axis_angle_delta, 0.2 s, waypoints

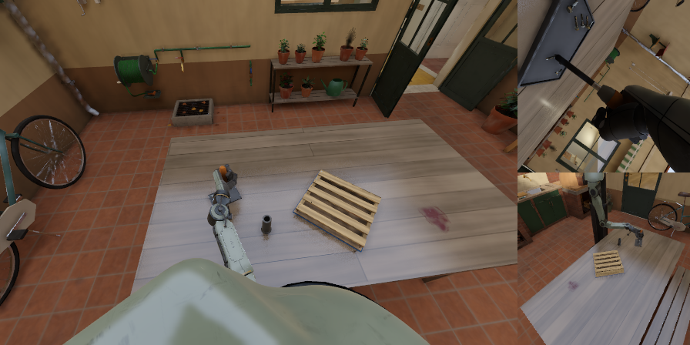R 387 581 153, 98 18 -4, -19 98 -5, 0, tips 44 76 123, 27 49 78, 7 48 78, -13 45 71. Base. Head 50 50. Camera 80 59 845, 41 49 -77, 76 -64 0

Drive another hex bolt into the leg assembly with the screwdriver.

position: 1.0 -0.6 -0.1; rotation: 0.06 0.01 1.00 1.5; thumb: -0.1 0.2 -0.1; index: 0.1 0.7 -0.8; middle: 0.0 0.8 -0.6; ring: 0.0 0.3 -0.3
base: 0.0 0.0 0.0
head: -0.2 0.0
